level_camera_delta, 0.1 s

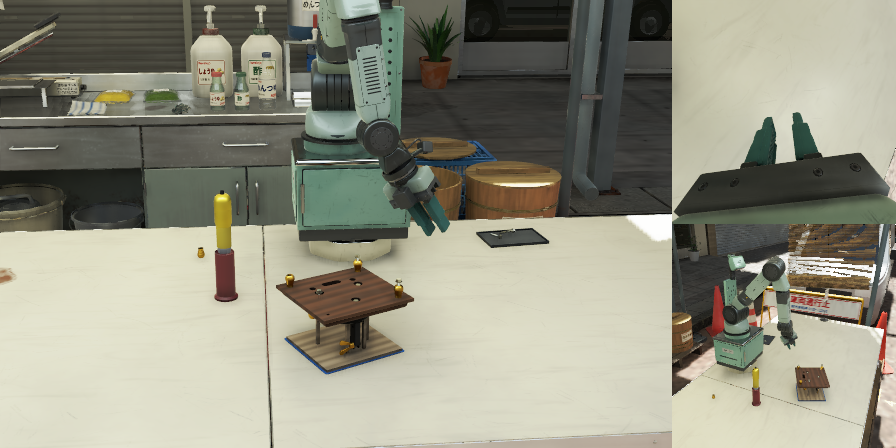R 202 557 1579, 54 84 6, 72 -42 -56, 26. Camera 707, 0 33 94, 100 -1 0

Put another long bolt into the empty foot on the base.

R533515539506486510500
